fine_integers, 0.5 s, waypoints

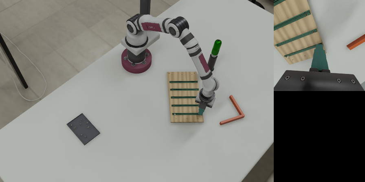R 472 -21 35, 1 0 -100, 94 34 1, 0. Camera 769 -769 1345, -39 39 -83, 71 71 0
47198,-2131,3491,18017,25652,60,0

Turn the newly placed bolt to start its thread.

47229,-2126,3236,25321,18455,37,0
